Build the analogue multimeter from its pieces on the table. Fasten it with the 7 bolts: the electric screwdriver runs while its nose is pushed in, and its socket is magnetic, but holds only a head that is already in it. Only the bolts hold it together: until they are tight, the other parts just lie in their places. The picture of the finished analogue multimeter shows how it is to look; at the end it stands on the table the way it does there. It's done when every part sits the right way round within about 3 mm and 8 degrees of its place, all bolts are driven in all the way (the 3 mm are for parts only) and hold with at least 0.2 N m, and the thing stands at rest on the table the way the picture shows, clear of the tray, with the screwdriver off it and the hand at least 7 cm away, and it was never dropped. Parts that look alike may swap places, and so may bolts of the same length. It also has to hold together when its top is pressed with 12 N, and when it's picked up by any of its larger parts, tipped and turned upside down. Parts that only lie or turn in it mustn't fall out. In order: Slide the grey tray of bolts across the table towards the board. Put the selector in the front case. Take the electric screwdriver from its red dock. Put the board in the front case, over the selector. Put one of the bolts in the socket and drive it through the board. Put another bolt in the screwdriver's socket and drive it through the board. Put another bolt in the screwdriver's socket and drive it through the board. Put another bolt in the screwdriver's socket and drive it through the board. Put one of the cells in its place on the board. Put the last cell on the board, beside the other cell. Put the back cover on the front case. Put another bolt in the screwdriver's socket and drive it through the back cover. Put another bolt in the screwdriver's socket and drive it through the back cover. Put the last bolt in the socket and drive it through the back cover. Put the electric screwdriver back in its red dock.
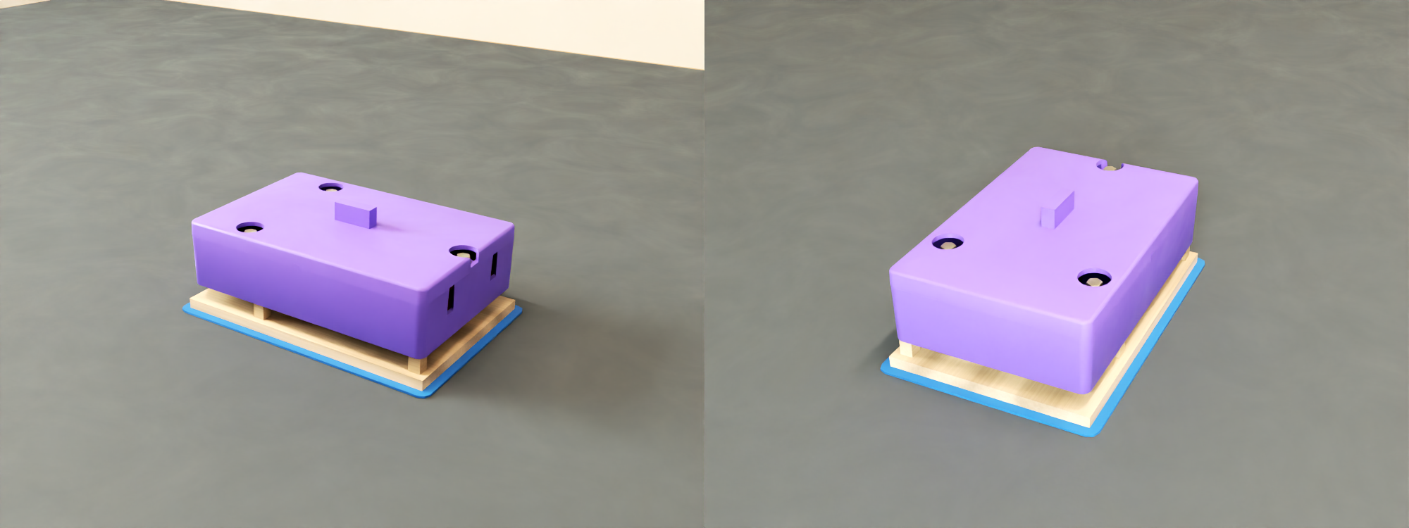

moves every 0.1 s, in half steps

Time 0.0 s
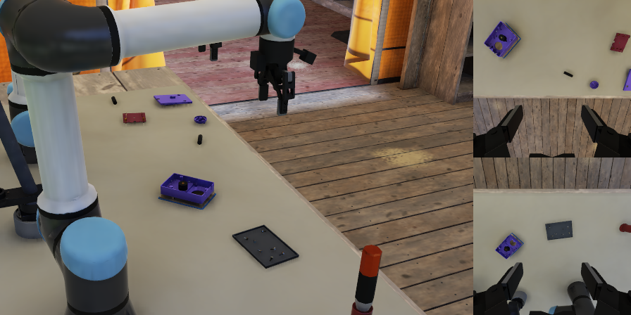C527 R525631575500600500541500409085 L485639688500600500459500591085

hold
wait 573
R500500500500498500481 L499498502500500500468
R502498495500494500500 L500494511500504500500
R505498489500486500500 L497492525500508500500
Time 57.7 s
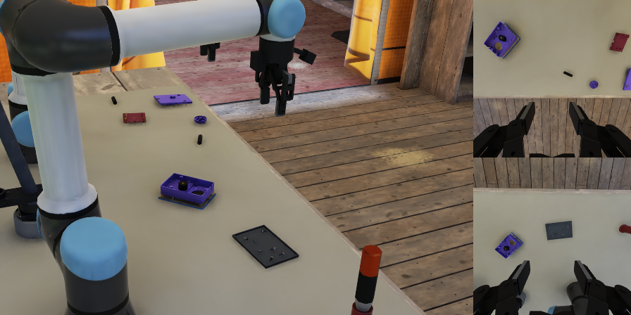C527 R525631574500600500543500410065 L485638689500600500460500592053

R508518482500478500500 L494518548500514500500
R509542475500470500500 L490550566500520500500
R510558472500464500500 L488572571500522500500
R511558474500462500500 L489574569500522500500
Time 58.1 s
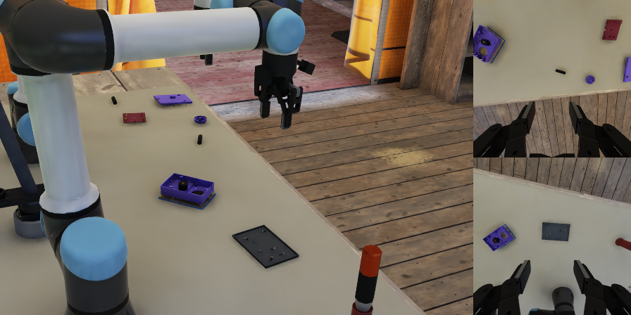C527 R527638569500600500562500421066 L483647702500600499472501596053

R512558479500464500500 L492574567502522501500
R511558481499464497500 L494576567503522499500
R512560479499464497500 L494576567501522498500
R510558478500464500500 L494574567501522498500
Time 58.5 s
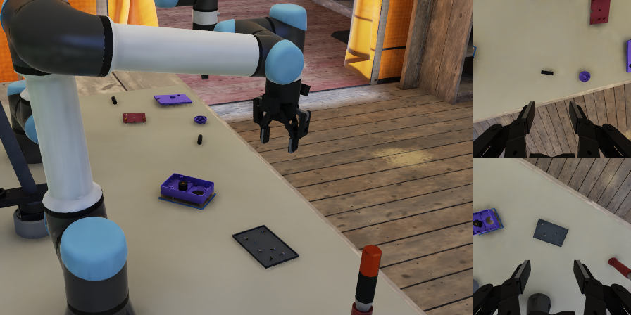C527 R530651565500600500581500441066 L481663716500600499489501599053

R510558478500466500500 L493574569503522499500
R510560478501464498500 L491572568502522501500
R507558479501464498500 L492572567502522501500
R508558477498464499500 L494576567503522499500
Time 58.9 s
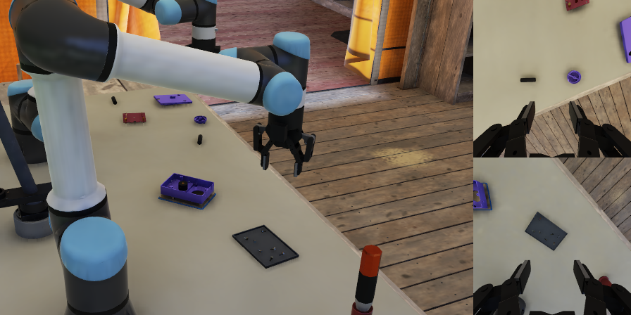C527 R532664560500600501594501465066 L480679731500600499506501600053

R511556476498466499500 L494576563501520498500
R509558475501464498500 L493576558501520498500
R508558473501464498500 L496570549503520499500
R508560473500464500500 L496564538503516499500
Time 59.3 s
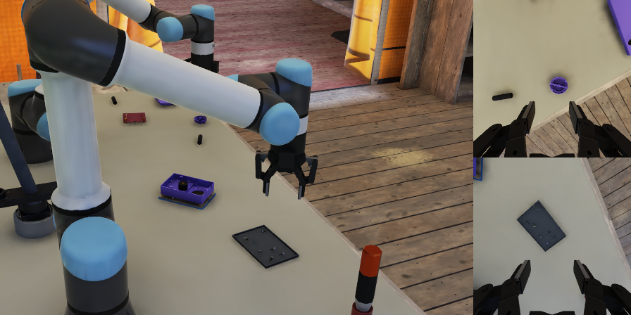C527 R534677555500600500600500492066 L478695744500600499521501598053

R509560475498464499500 L496550523502512501500
R508558477499464497500 L500532511
R508556477501464498500 L500514504501504498500
R508556477500466500500 L500504500501502498500
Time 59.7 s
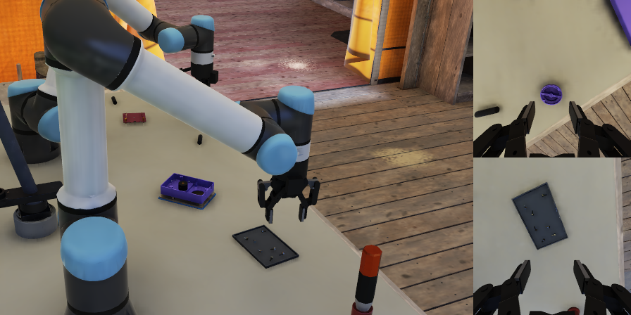C527 R536689549500600500598500520066 L478703747500600499527501596053

R509558480500466500500
R508558482501466498500
R507552485501468498500
R505544489498474499500
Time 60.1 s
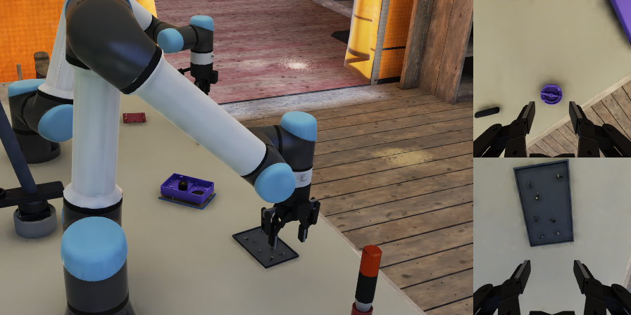C527 R538702545500600501590500544066 L478703747501600500527500596053

R503532493498482499500
R500522496500488500500
R500510500501494498500
hold
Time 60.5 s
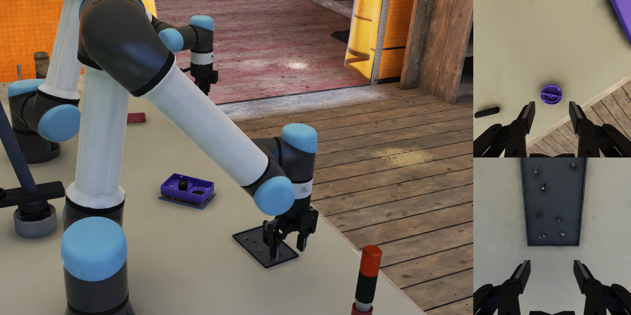C527 R538707544500600500585500553066 L478703747501600500527500596053

hold
hold
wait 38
R500504500
R500514500
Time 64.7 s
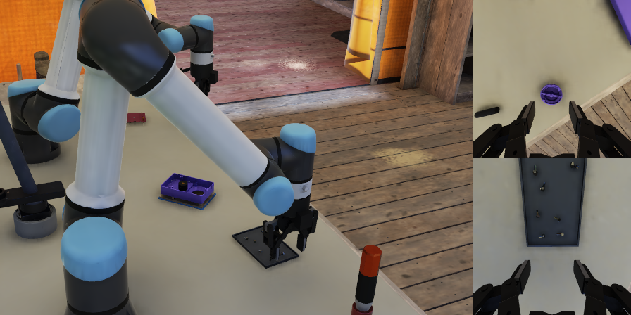C527 R538707544500600500585500553066 L478703747501600500527500596053

R499524502
R499526502
R499526502
R500522500
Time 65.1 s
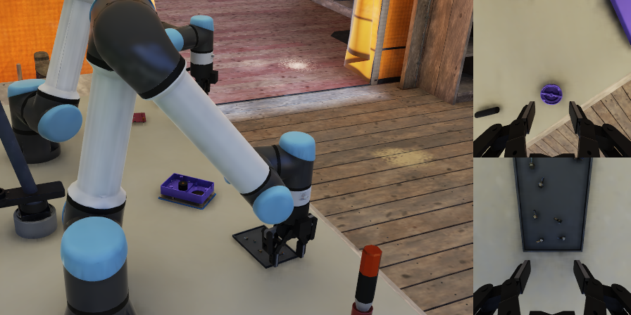C527 R538713545500600500585500553066 L478703747500600500527500596053

R500516500
R502512501
R501508503
R498504505
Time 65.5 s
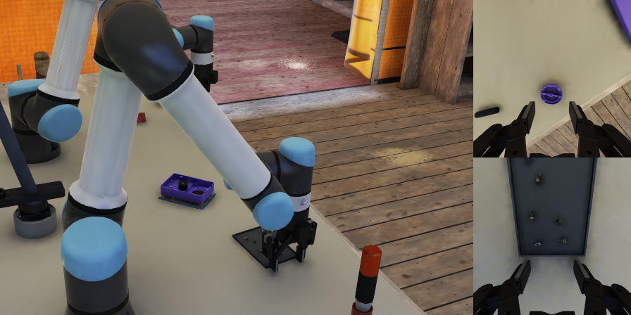C527 R538715545500600500585500553066 L478703747501600500527500596053

R492502507500502500500
R487502509500506500500
R483500514500512500500
R471500524502520501500
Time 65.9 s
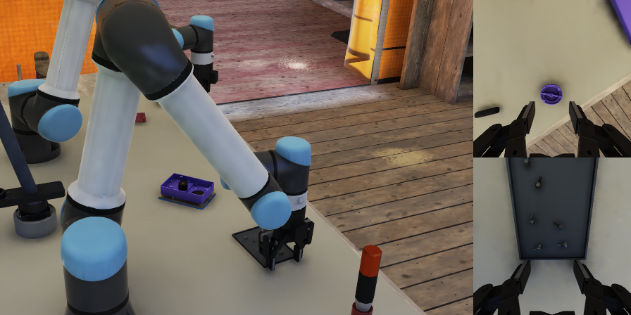C527 R536716546500600499587500550066 L478703747501600500527500596053

R463500534502528501500
R456500544502532501500
R452500553502534501500
R454500563502532501500
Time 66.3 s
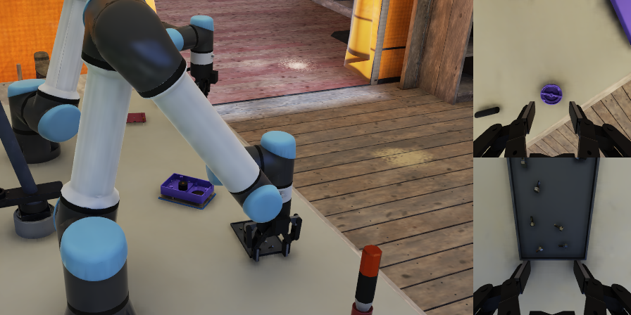C527 R528716554500600500596500530066 L478703747500600500527500596053

R460500570502532501500
R467500579502528501500
R472500582502524501500
R479500585502518501500
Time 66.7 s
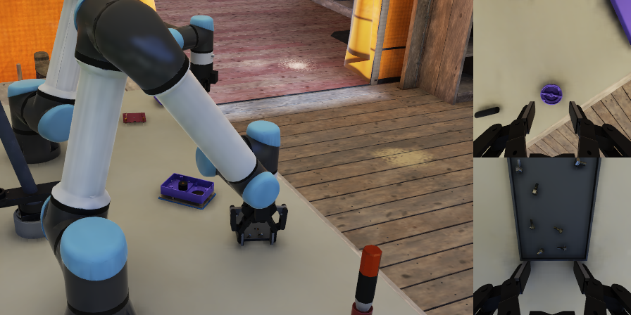C527 R521716569500600499600500510066 L478703747500600500527500596053

R485498587502510501500
R492498591
R496500588504498500500
R501500586504490500500
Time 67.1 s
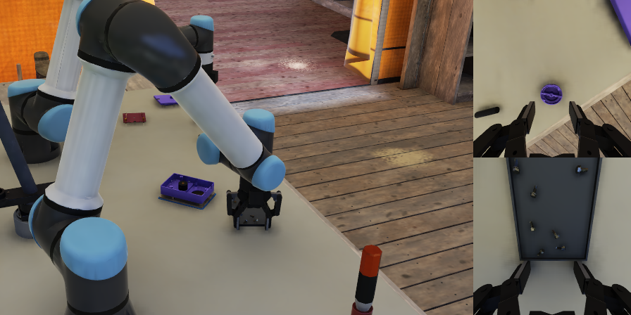C527 R519716585500600498600500506066 L478703747500600500527500596053

R503498587504482500500
R504494589504476500500
R505496592504472500500
R505498588504468500500
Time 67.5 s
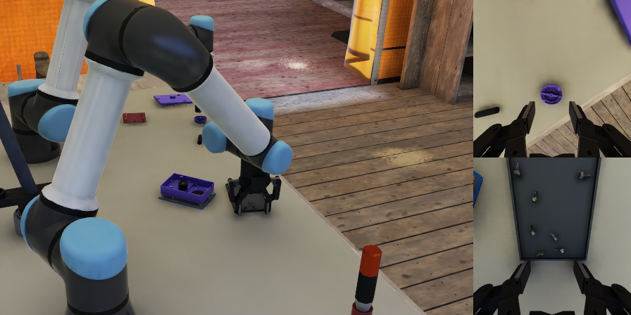C527 R520716603500600498598500521067 L478703747500600500527500596053

R501498586504466500500
R494500587504466502500
R489500589504466502500
R482498588504466500500
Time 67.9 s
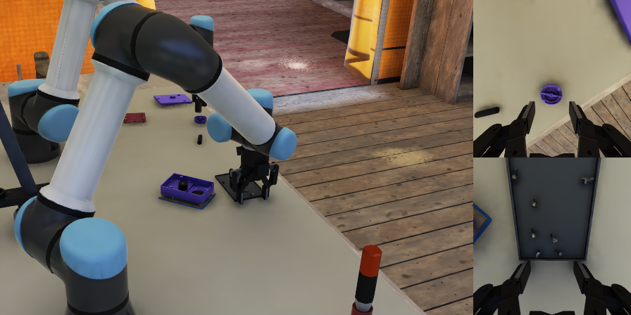C527 R520716620500600499590501543066 L478703747500600500527500596053

R478498584503466499500
R473498584504468502500
R468498582504470502500
R461500577504474502500
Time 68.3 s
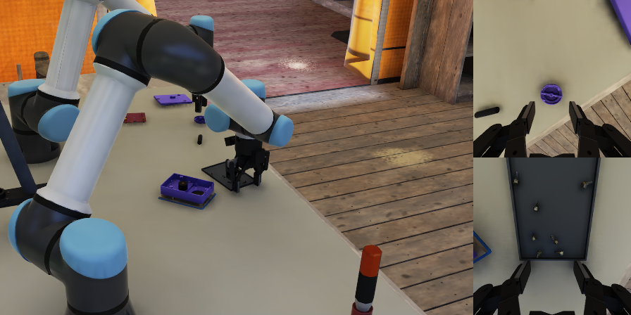C527 R515716636501600499578500562066 L478703747500600500527500596053

R453500575504478502500
R450498572502484501500
R443498573504486502500
R441498568504490502500
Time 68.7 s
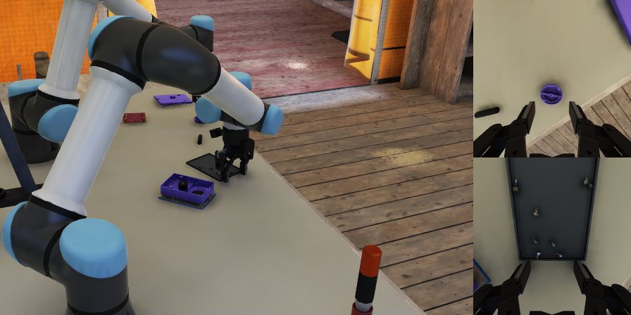C527 R506716650501600499570500572066 L478703747500600500527500596053

R436496564504494502500
R436498559504496502500
R433498557
R432500555
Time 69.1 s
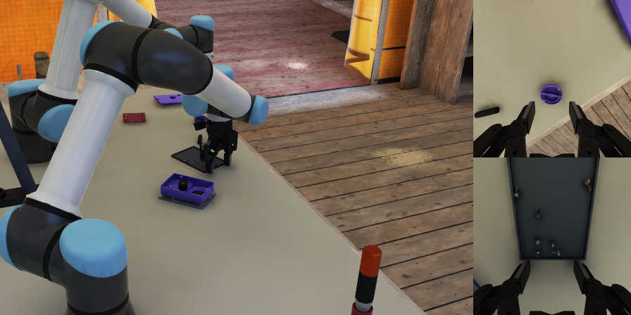C527 R494716662501600499568500573066 L478703747500600500527500596053

R431498557501502503500
R442498551501504503500
R446498546502504501500
R451500541502504501500
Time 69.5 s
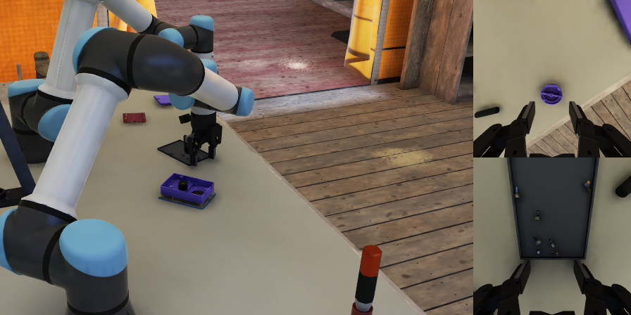C527 R482715672501600499570500572067 L478703747500600500527500596053

R455502537503504503500
R467502529
R473502521504502502500
R490500508
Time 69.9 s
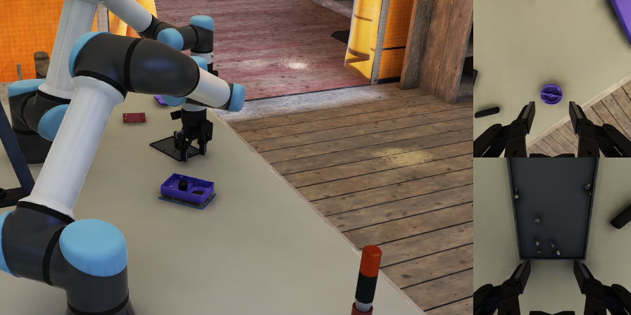C527 R476716678501600499571500570066 L478703747500600500527500596053

R500500500
hold
hold
hold
hold
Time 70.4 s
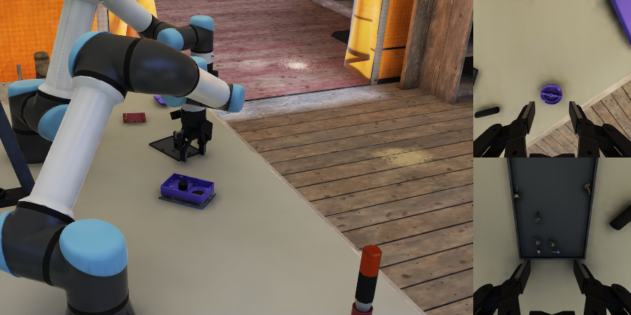C527 R476716678500600500571500570066 L478703747501600500527500596053

hold
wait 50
L500508500
L499520497504500500500
L498528495505500498500
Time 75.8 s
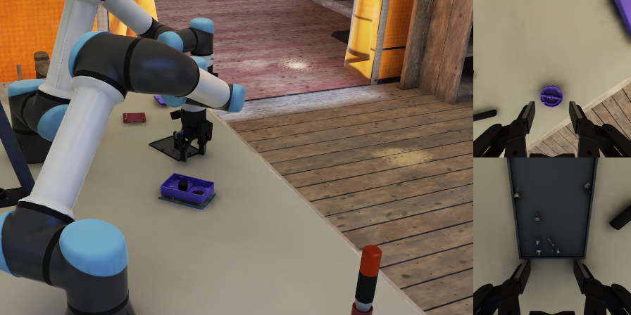C527 R476716678500600500571500570066 L478706747501600502527498596053

L498528495506500496500
L499524497
L500518500
L501512503
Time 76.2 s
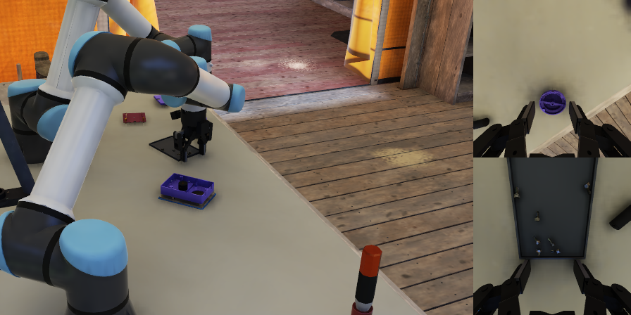C527 R476716678500600500571500570066 L478710746502600504527496596053

L501510503
L500510500
L500506500
L500504500
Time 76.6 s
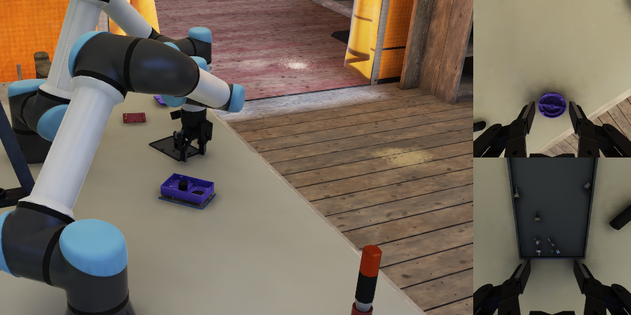C527 R476715678500600500571500570066 L478712747502600504527496596053

hold
hold
L500498500500500500484
hold
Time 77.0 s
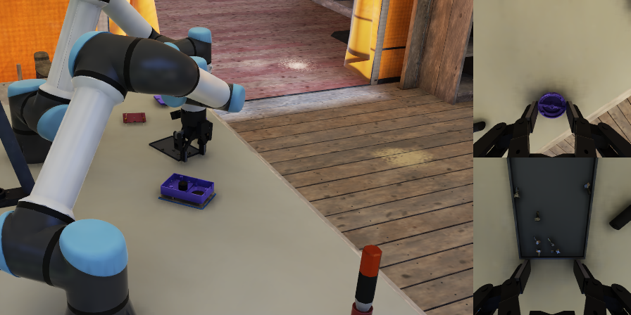C527 R476716678500600500571500570066 L478712747502600504527496596043

L500500500
hold
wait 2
L500500500500500500490
hold
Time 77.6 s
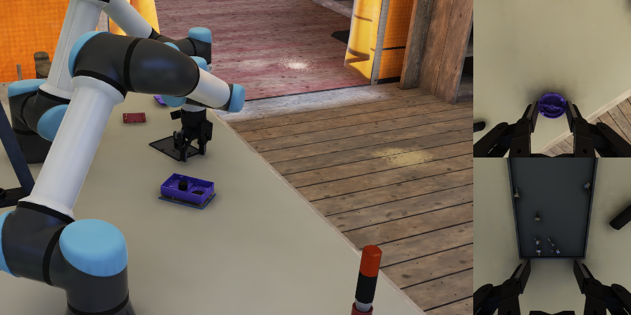C527 R476716678500600500571500570066 L478712747502600504527496596043

hold
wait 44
R500498500 L500490500
R501494498 L500476500
R501482498 L501464492500490500500
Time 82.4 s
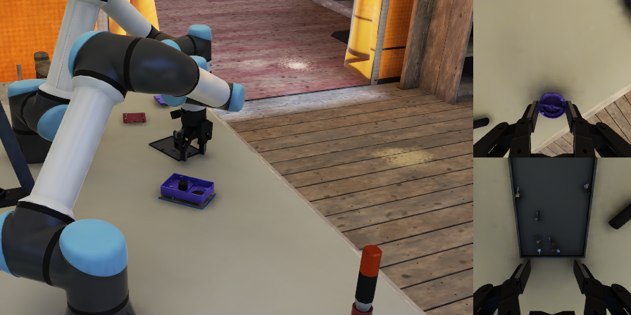C527 R476715678500600500571500570066 L478709746502600504526496596043

R500472500 L502458481500474500500
R507456484500502500500 L501460468500466500500
R521442459500504500484 L502470457498462499500
R534440434500506500500 L501478448498462499500
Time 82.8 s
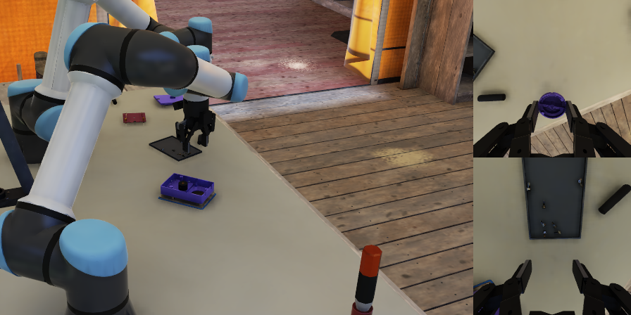C527 R479704672500600501573499569050 L478701739502600504500496600043

R539452417499506502500 L499482443498462499500
R541464409499506502500 L500486441498462499500
R541470409498506499500 L501490444498464499500
R542474407498506499500 L503494444498464499500
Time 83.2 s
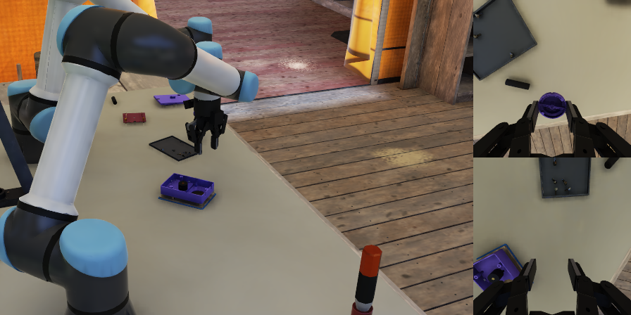C527 R487696652500600501576499565050 L478699726502600504472497596043

R543474405497506501500 L501498444498462499500
R545474404497506501500 L501500439498462499500
R544476406498506499500 L503498440498462499500
R547476405498506499500 L503496440498462499500
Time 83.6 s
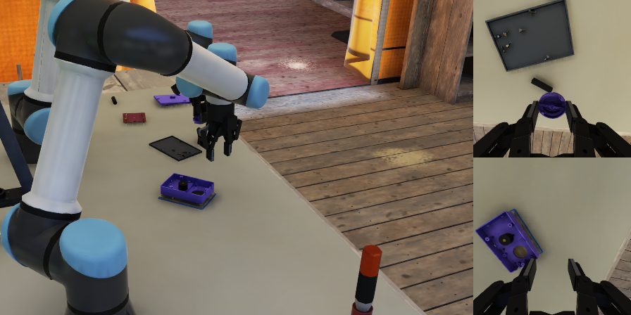C527 R497691632500600501579499562050 L479698713501600503446498584043

R548476408498506499500 L501496439498462499500
R547474409498506499500 L501496439498462499500
R545474410497506501500 L501496439498462499500
R543472410497506501500 L502496442498462499500
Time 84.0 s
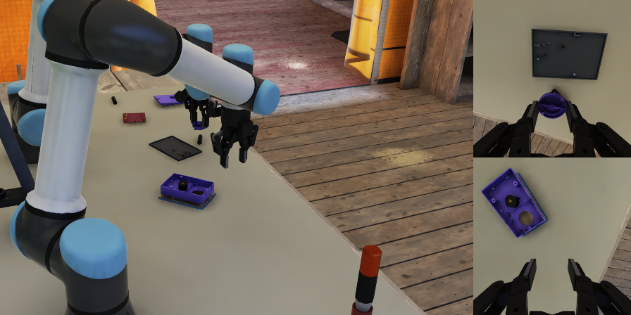C527 R507685612500600501581500558050 L479697700501600503424499565043

R540472411498506499500 L503496444498462499500
R542472411498506499500 L502496442498462499500
R544472412497506501500 L502498442498464499500
R546472407498506499500 L502498442498462499500
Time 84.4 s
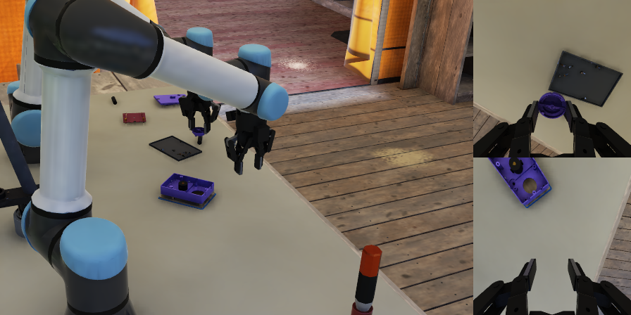C527 R516679592500600501584500554050 L480697687501600502409500541043

R544472408498506499500 L501498444498462499500
R545472409498506499500 L502496442498462499500
R547472409497506501500 L500498441498462499500
R548472408497506501500 L500498441500462500500
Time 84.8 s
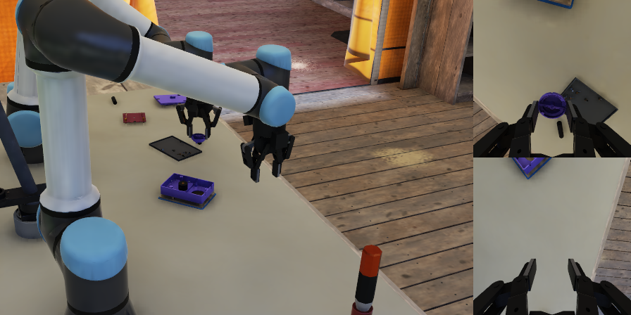C527 R526673572500600501586500551050 L480696675500600502401500513043

R547472405498506499500 L502498442500462500500
R545470404498506499500 L502498442498462499500
R544470408497506501500 L501498444498462499500
R545472409498506499500 L500496441498462499500
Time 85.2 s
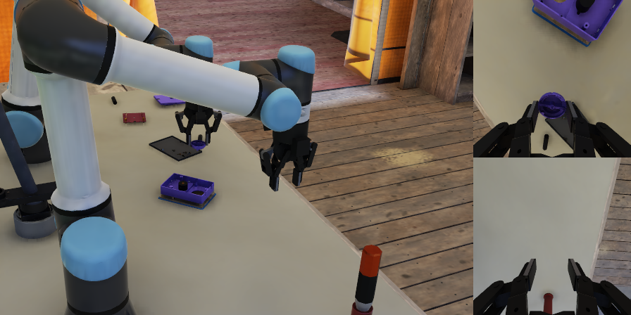C527 R535667552500600501588500547050 L480696662500600502401500484043

R545472409498506499500 L500496441498464499500
R545474409497506501500 L502496442498464499500
R544474408497506501500 L502496442498462499500
R541476409498506499500 L503496440498462499500
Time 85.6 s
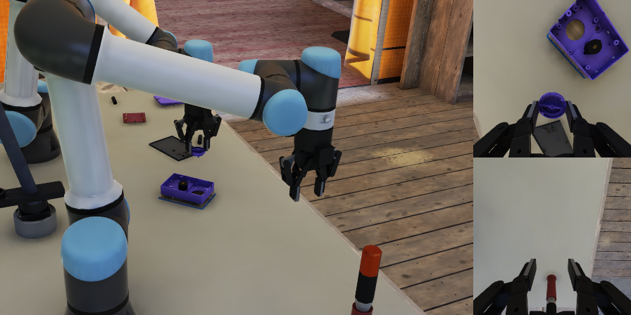C527 R545661532500600501590500543050 L480695649500600501410501457043

R542474407498506499500 L501498439498462499500
R542474407498506499500 L500500441500462500500
R544472408498506499500 L502498442500462500500
R545472409497506501500 L502500442498462499500
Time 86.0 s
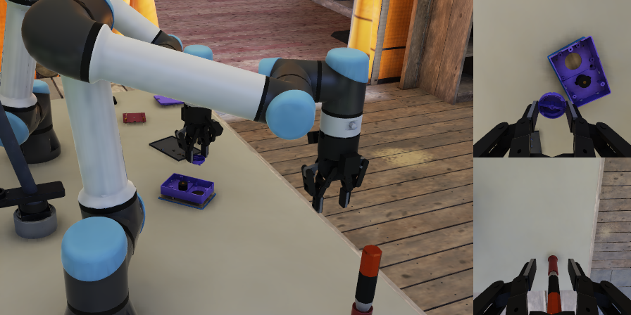C527 R554655511500600500592499539050 L481695636500600501426501432043

R543474410499506502500 L502502442498464499500
R543474410500506500500 L502504442498464499500
R544472408498506499500 L502506442498462499500
R540480415498506499500 L503512449498464499500
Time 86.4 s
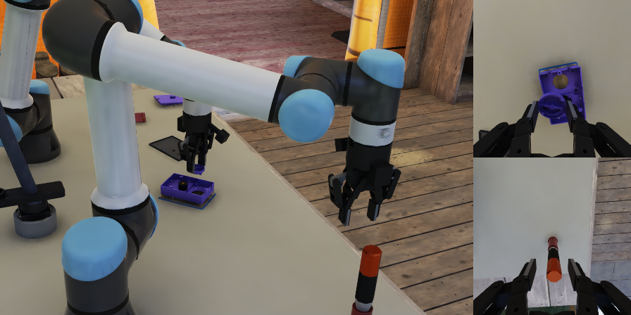C527 R563649491500600500594500534050 L481696623500600500448500414043

R535490426498506499500 L504520458499470502500
R524502447 L502522472499478502500
R514510469 L501518487498484499500
R506510487 L499510497499492497500
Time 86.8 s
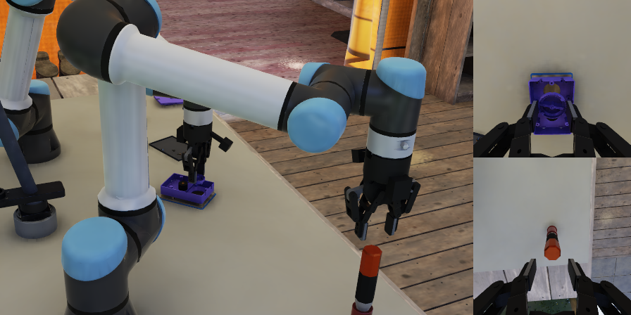C527 R568650481500600500595500533050 L481700618499600500462499408043

hold
R500500500500502500500 L500500500500500500500
hold
hold
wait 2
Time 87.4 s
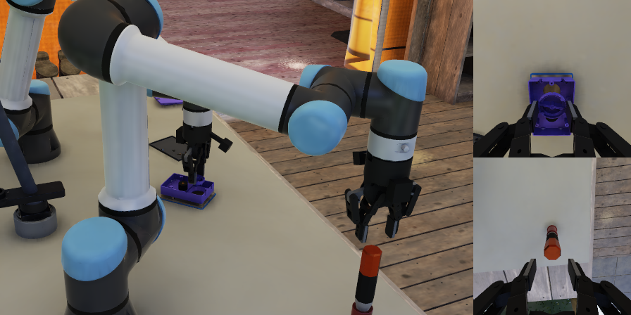C527 R568650481500600500595500532050 L481700618500600500462500407043

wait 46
L500502500
L500508500503500499500
L500512500505498498500
L501512498
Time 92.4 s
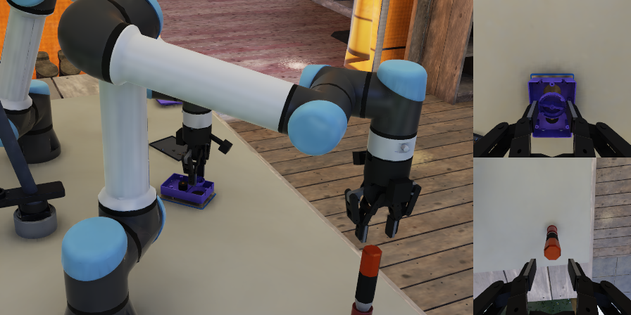C527 R568650481500600500595500532050 L481702618500600501463501407043

L503512499503500499500
L503512499503500499500
L503510499503500499500
L501510498
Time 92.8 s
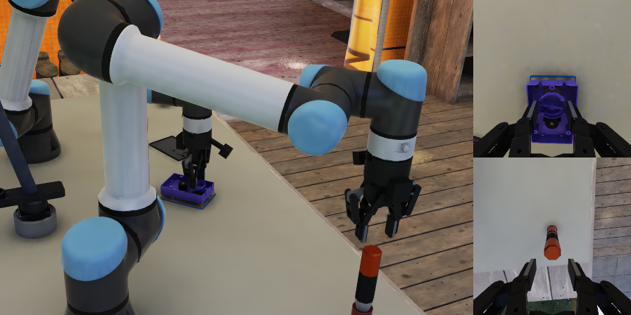C527 R568650481500600500595500532050 L482704618501600504463504407043

L500510500
L500512500
L500512500
L501510498
